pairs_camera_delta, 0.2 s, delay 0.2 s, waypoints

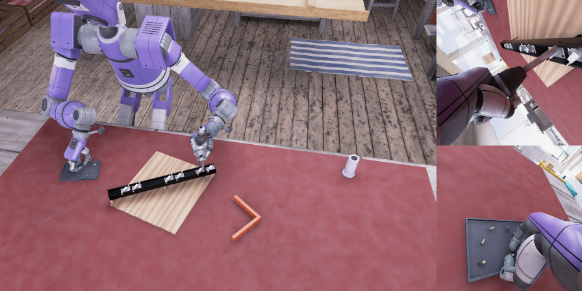R -554 88 1462, 5 68 73, -55 63 -54, 3, tips 17 34 106, 18 60 107, 6 43 74, -10 40 66. L -53 50 1255, 9 83 -55, 98 -16 -7, 0, tips 37 -65 102, 20 -35 72, 5 -34 70, -9 -30 66. Base. Camera 1082, -1 -72 -70

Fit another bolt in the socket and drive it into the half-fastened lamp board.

R: position x=+0 y=+0 z=+0 rotation rx=-0.3 ry=-0.3 rz=-0.2 grip=-1 thumb thumb_x=+0 thumb_y=+0 thumb_z=+0 index index_x=+0 index_y=+0 index_z=+1 middle middle_x=+0 middle_y=+0 middle_z=+0 ring ring_x=+0 ring_y=+0 ring_z=-1 | L: position x=+0 y=+2 z=+1 rotation rx=-0.6 ry=+0.2 rz=+0.1 thumb thumb_x=-2 thumb_y=-8 thumb_z=-5 index index_x=+3 index_y=-8 index_z=-17 middle middle_x=+0 middle_y=-8 middle_z=-14 ring ring_x=-2 ring_y=-12 ring_z=-17 | base forward=+0 left=+0 turn_left=+0.0
